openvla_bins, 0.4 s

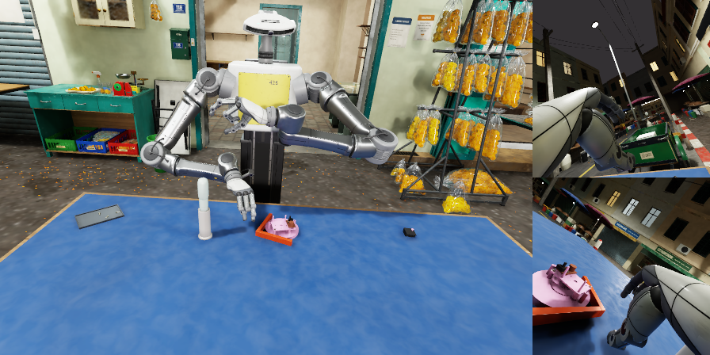R -60 139 1029, 16 99 -4, 37 -10 -93, 43, tips 12 10 134, 16 92 136, 7 47 80, -11 44 71. L -147 -183 947, -87 43 23, 48 63 62, 65, tips 12 -10 134, 25 -92 136, 7 -92 135, -11 -43 71. Base. Camera 628, 5 -90 -43

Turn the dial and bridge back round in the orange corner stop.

128 128 128 128 128 128 107 128 128 128 128 128 128 128 128 128 128 128 128 123 137 147 90 171 126 161 128 128 128 128 128 128 128 128 128 128 128 128 128 128 128
